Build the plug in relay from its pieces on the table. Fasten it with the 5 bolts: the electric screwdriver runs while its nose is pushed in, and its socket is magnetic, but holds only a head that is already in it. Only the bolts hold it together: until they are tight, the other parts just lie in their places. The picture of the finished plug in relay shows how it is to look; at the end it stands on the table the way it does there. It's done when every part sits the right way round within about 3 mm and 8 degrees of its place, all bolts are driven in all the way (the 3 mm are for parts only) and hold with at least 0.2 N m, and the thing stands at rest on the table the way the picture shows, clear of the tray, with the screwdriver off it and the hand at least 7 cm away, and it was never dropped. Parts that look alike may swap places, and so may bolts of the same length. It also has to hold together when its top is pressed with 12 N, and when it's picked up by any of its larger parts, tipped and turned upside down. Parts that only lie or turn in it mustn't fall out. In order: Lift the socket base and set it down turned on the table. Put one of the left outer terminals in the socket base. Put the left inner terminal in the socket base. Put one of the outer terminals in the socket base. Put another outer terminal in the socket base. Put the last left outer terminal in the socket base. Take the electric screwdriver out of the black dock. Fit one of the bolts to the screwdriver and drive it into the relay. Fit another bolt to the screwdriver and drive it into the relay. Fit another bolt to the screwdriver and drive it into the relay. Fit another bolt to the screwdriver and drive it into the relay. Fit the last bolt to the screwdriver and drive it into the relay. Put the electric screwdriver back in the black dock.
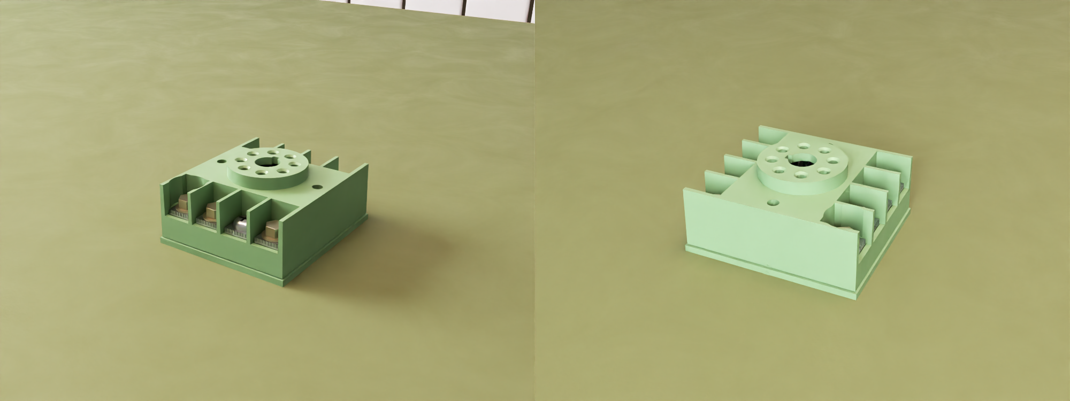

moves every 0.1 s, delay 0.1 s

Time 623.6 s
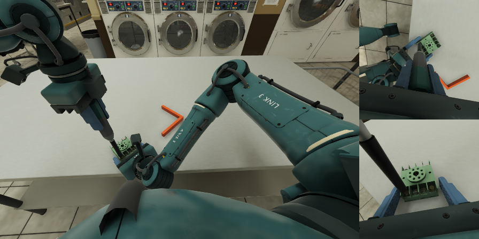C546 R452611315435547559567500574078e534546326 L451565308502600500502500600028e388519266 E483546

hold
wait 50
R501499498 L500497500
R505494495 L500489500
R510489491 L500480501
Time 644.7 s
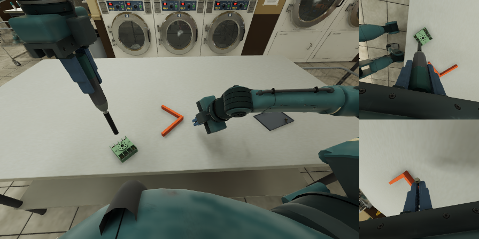C546 R516598340463581545532556424004e610546304 L453543314502600500502500600028e396507268 E483546

R477500490516476492500
R477500490516477491500
R477500489517478491500e484502514
R478500490518478491500
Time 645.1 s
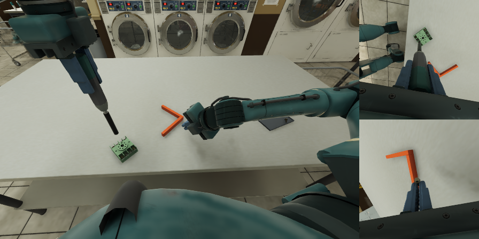C546 R504598334454574549565566462004e605548309 L453543314502600500502500600028e396507268 E483546

R477501490518479491500
R477501488518479491500
R477501488519480491500
R476501488519481490500
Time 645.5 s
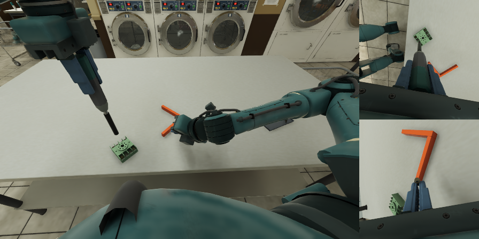C546 R494599330447566553580560504004e597550315 L453543314502600500502500600028e396507268 E483546

R475501488519481490500
R474501489520482490500e468500515
R474501488520483490500
R473501486519484490500
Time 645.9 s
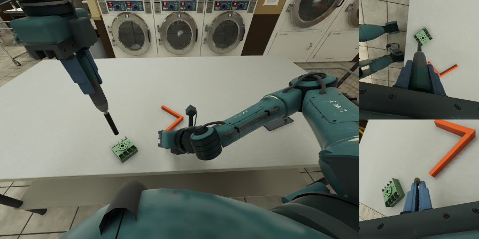C546 R483600324442558556581540543004e584552322 L453543314502600500502500600028e396507268 E483546

R472501486518485490500
R469501485517487491500
R466501483516488492500
R467501482513491494500
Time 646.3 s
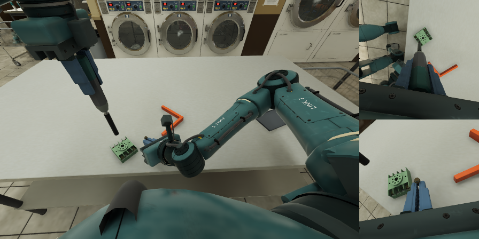C546 R469601318437551558573513567004e566552327 L453543314502600500502500600028e396507268 E483546

R470501484509494496500
R475502489505497497500
R481501497e478499499
R486500503
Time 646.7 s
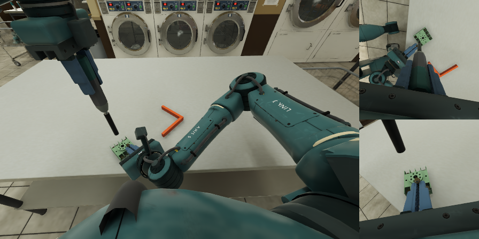C546 R457601312436548559568500574004e548554327 L453543314502600500502500600028e396507268 E483546

R489500506
R493500505
hold
hold
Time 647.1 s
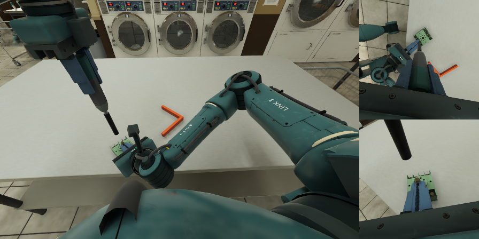C546 R453601314436548559568500574004e544553327 L453543314502600500502500600028e396507268 E483546

hold
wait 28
L500503500
L501510501
L501514502
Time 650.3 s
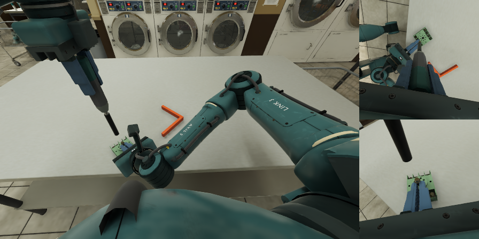C546 R453601314435548559568500574004e544553327 L453544314502600500502500600028e396507268 E483546

L501515501
L501514500
L501511500
L501508500
